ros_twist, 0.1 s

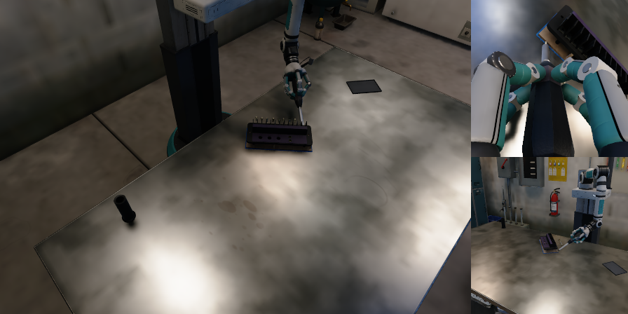R 536 78 86, 68 -57 -46, -72 -64 -27, 26, tips 0 -21 143, 17 -6 144, 10 17 143, -15 18 144, -23 -7 143. Base. Camera 1103 -917 973, -45 47 -76, 73 69 -1

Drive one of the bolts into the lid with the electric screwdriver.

twist: {linear: {x: 0.011, y: 0.000, z: 0.016}, angular: {x: 0.00, y: 0.00, z: 0.00}}
gripper: {position: 0.012}
thumb: {thumb_x: 0.000, thumb_y: 0.000, thumb_z: 0.000}
index: {index_x: 0.000, index_y: 0.000, index_z: 0.000}
middle: {middle_x: 0.000, middle_y: 0.000, middle_z: 0.000}
ring: {ring_x: 0.000, ring_y: 0.000, ring_z: 0.000}
little: {little_x: 0.000, little_y: 0.000, little_z: 0.000}
cmd_vel: {linear: {x: 0.000, y: 0.000}, angular: {z: 0.00}}
